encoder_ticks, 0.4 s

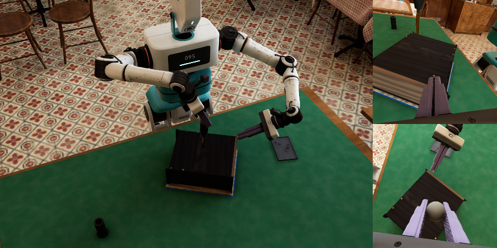R joints 125 32 -110 88 -45 73 138, 479 -60 1105, 0 41 -91, 100 1 0, 33. L joints 68 46 -78 75 -43 80 -73, 459 121 918, -30 -81 -50, -94 16 29, 2. Torso joints 346. Base. Camera 1446 -502 2160, -66 24 -71, 36 93 -2
3472,2410,799,3045,1538,2879,3623,33,2825,2575,1166,2898,1563,2957,1221,2,346,0,0,2048

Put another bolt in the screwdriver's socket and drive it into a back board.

3498,2297,836,3020,1565,2859,3715,1,2711,2476,1254,2851,1642,2931,986,0,347,0,0,2048
